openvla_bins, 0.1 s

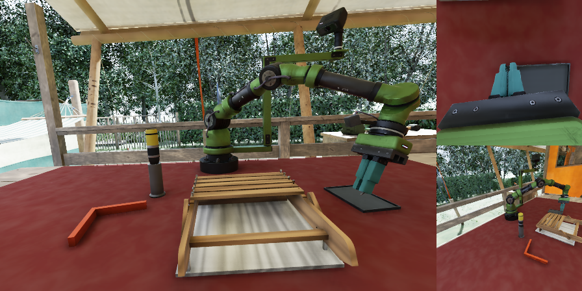R 339 96 472, -35 93 5, -22 -14 97, 6. Camera 243, -5 -99 -16

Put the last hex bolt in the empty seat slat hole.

122 126 125 129 157 123 0
